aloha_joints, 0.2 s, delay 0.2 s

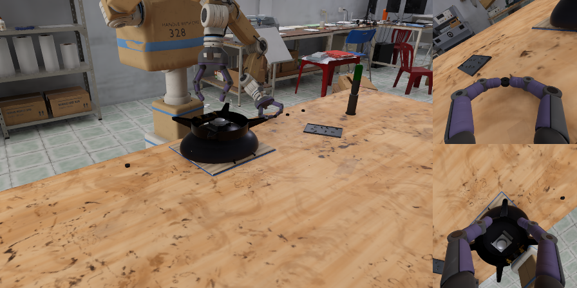R joints 118 15 -123 87 -75 17 -57, 465 -248 237, 12 -19 -97, -83 -56 1, 46, tips 0 -31 146, 0 31 147. L joints 21 47 -94 92 50 -6 117, 404 224 24, 86 -41 -29, -50 -79 -35, 12, tips 0 15 130, 0 -14 130. Torso joints 515. Base. Camera 1138 -950 542, -61 66 -43, 73 68 0
[0.365, 0.825, -1.633, 1.610, 0.867, -0.104, 2.035, 0.10, 0.000, 0.015, 0.130, 0.000, -0.014, 0.130, 2.067, 0.266, -2.139, 1.522, -1.301, 0.294, -0.992, 0.36, 0.000, -0.031, 0.146, 0.000, 0.031, 0.147, 0.515, 0.000, 0.000, 0.000]

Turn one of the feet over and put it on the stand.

[0.510, 0.903, -1.761, 1.782, 0.825, -0.282, 1.355, 0.00, 0.000, 0.014, 0.129, 0.000, -0.012, 0.129, 2.067, 0.266, -2.139, 1.523, -1.301, 0.293, -0.991, 0.36, 0.000, -0.031, 0.146, 0.000, 0.031, 0.147, 0.516, 0.000, 0.000, 0.000]
